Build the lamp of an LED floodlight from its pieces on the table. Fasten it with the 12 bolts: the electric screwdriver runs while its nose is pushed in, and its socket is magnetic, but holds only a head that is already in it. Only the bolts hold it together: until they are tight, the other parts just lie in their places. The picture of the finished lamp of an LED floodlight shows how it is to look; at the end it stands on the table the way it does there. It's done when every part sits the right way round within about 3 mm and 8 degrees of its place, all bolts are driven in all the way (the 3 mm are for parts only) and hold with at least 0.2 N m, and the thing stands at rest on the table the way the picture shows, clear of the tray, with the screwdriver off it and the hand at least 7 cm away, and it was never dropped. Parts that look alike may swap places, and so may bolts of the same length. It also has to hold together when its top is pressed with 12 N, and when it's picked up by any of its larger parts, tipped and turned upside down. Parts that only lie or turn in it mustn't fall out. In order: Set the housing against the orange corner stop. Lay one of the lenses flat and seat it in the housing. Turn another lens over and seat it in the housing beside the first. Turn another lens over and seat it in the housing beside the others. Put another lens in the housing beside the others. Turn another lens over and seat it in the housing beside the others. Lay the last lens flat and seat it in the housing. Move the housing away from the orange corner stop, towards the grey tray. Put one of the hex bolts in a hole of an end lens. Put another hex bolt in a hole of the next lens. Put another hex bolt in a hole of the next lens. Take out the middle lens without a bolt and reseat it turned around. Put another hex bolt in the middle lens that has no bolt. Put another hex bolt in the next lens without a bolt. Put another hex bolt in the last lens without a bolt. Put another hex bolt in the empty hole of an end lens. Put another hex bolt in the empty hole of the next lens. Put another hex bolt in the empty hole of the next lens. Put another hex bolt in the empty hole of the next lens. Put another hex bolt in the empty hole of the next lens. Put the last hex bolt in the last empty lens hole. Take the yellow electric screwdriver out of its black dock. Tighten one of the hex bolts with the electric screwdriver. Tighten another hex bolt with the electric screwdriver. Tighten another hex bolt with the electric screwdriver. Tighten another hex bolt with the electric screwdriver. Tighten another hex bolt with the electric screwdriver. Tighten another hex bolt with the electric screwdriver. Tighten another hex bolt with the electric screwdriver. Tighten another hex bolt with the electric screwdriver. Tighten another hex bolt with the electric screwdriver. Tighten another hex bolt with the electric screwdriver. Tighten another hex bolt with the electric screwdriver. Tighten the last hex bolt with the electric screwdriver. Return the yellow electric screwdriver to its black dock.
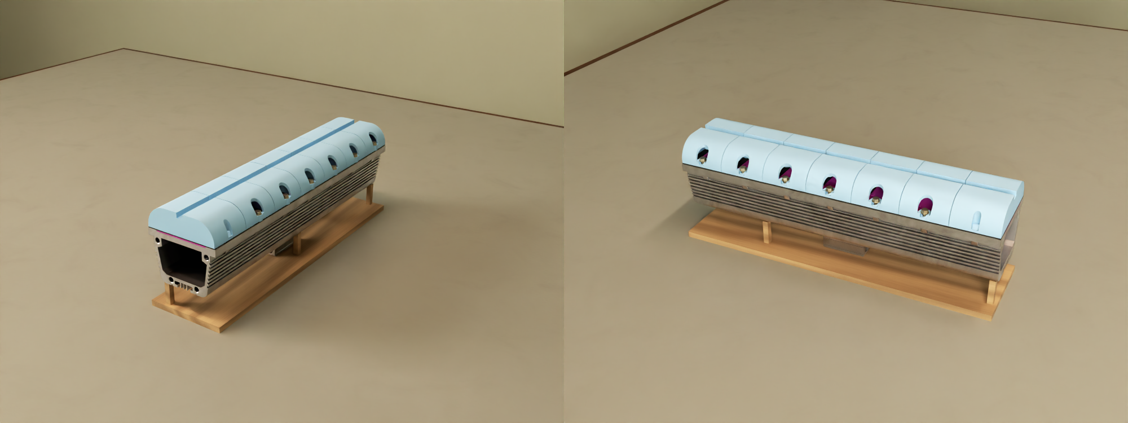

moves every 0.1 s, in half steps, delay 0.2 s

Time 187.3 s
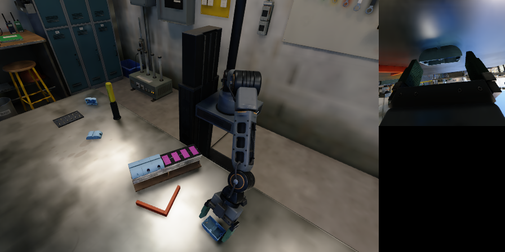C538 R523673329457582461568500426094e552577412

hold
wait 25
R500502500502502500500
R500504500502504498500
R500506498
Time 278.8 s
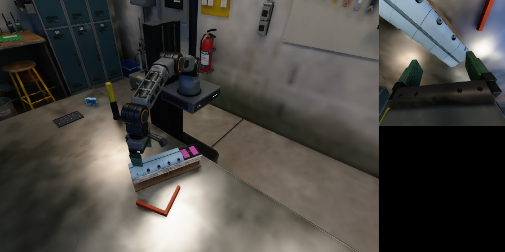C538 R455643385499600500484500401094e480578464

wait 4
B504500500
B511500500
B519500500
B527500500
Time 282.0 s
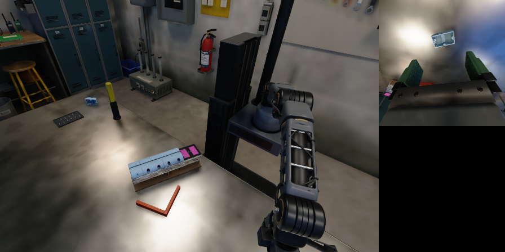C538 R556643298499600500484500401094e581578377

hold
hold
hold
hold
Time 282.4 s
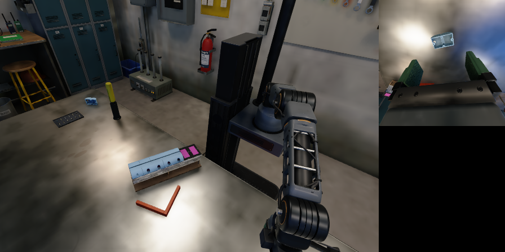C538 R556643298499600500484500401094e581578377

hold
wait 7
R500508500
R500518500
R500538500
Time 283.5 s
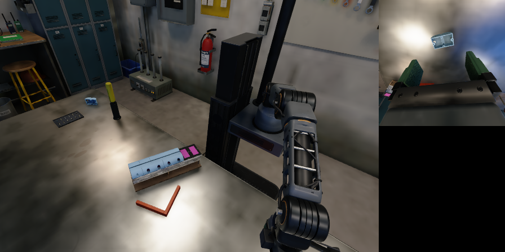C538 R556644298499600500484500401094e581578377

R498556498
R498568498
R498566498
R498552500
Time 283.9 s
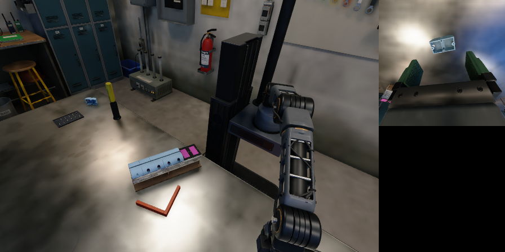C538 R556655298499600501484500401094e581583376

R498532500
R500516500
hold
hold
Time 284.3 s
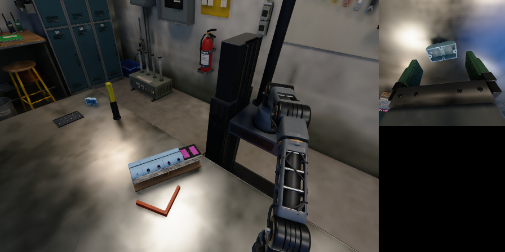C538 R555663298499600500484500401094e580588375

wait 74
R496504502500498500500
R492510503500494500500
R492522503502494500500
R494532501502496500500
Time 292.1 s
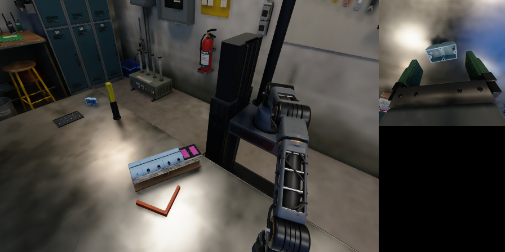C538 R555664298499600500485500401094e580588375

R496540502
R498540502
R500534500
R500524500
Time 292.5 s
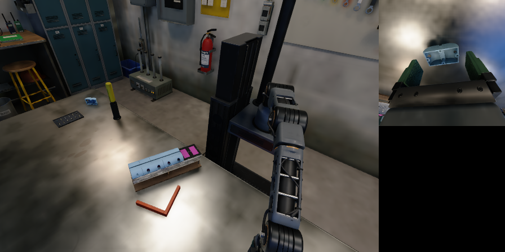C538 R554671299499600501488501401094e579594373

R500512500
hold
hold
hold
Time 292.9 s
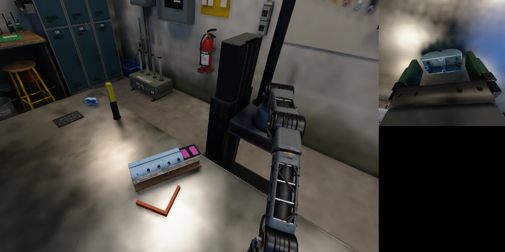C538 R554676299499600501488501401094e579596373

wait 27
R500504500498498500500
R498506498498498500466
hold
hold
hold
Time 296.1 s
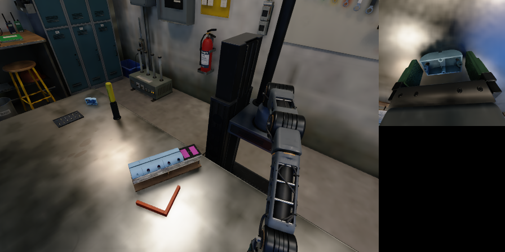C538 R554676298499600500489500401094e579596373

hold
hold
hold
hold
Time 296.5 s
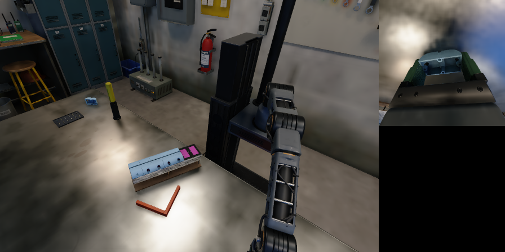C538 R554676298499600500489500401076e579596373

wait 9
R502492502
R505484506
R516476519500502500500
R534472537500504500500
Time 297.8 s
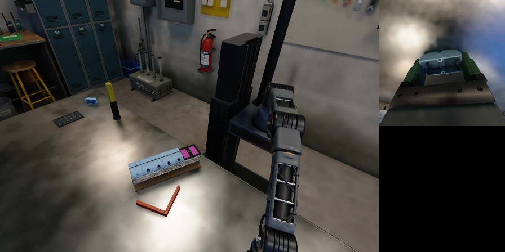C538 R554675299499600500489500401076e579594373

R550482555500504500500
R557500567500504500500
R548514560500504500500
R536520543
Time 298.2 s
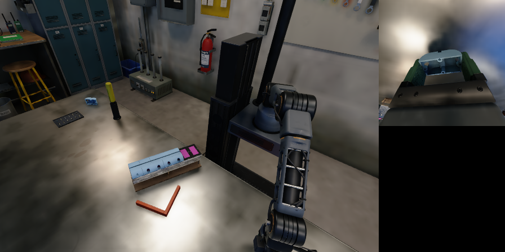C538 R564672310499600500486499401076e583575378

R520522524502502500500
R507518509
R502512502
hold
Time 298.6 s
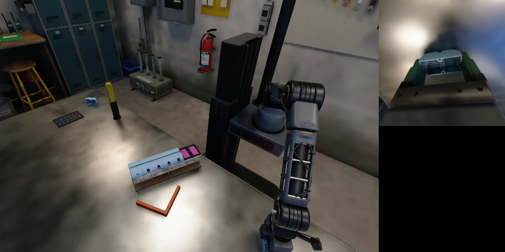C538 R569676316499600500484500401076e585572379

hold
hold
hold
hold
hold
R500502500500500500518
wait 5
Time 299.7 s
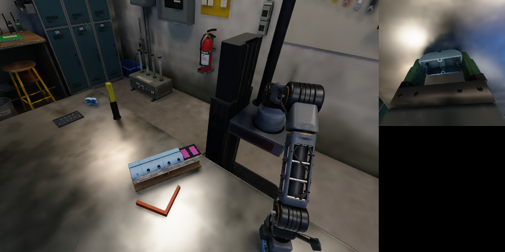C538 R569676316499600500484500401077e585572379

hold
hold
hold
hold
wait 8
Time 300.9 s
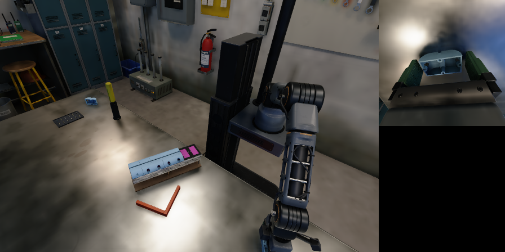C538 R569677316499600500484500401094e585573379

hold
R500498500500500498500
R502494500499500494500
R502488500497500486500
R500484500496500476500
R500484500495500470500
R502484498495500468500
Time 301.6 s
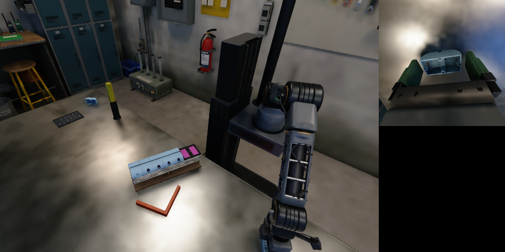C538 R569675316507600499484500401094e583572380

R502486500495500466500
R502490500495500464500
R502492500495500464500
R502492500495500466500
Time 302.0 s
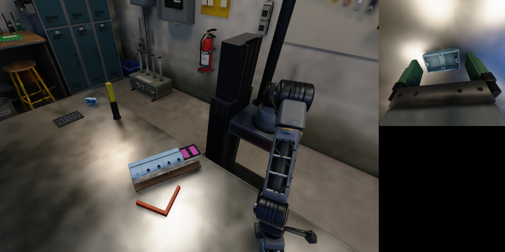C538 R569672316531595495485500401094e577573381

R500494500495500466500
R502498500495500464500
R502500500493500465500
R502502500493500467500
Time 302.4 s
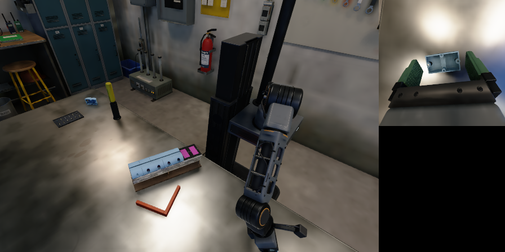C538 R570670316555583492485500401094e571579381

R502506502495500468500
R502508502497500470500
R502508502498500476500
R500506500496500484500
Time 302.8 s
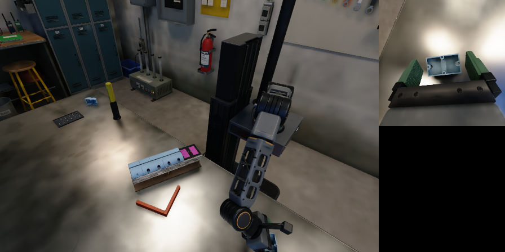C538 R570671316574567488485500401094e566588381

R500502500497500492500
R500502500500500496500
hold
hold
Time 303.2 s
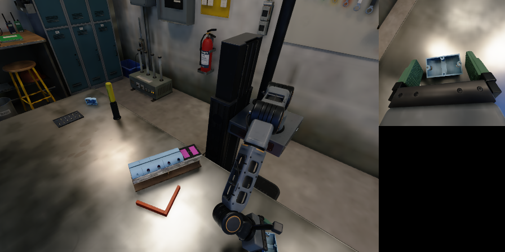C538 R570672316580558487485499401094e564592380

hold
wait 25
R500500498
R500502496500502498466
hold
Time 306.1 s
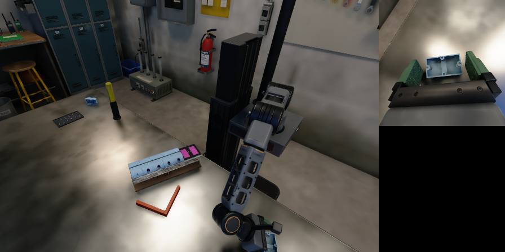C538 R570672316581558487485500401094e564592380

hold
hold
hold
hold
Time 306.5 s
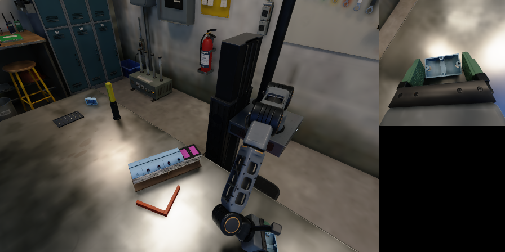C538 R570672316581557487484500401076e564593380

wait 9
R500496502
R500486502500498504500
R500482504501498510500
R501486510504496520500
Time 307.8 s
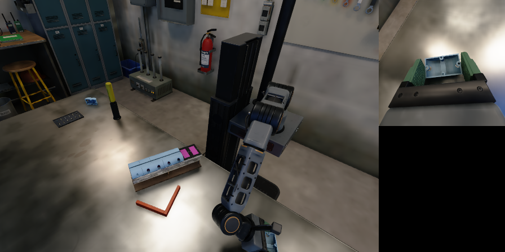C538 R570671316580558487485500401076e564591381

R501492514505494528500
R499492514505494534500
R500492516503494536500
R500494516503494536500
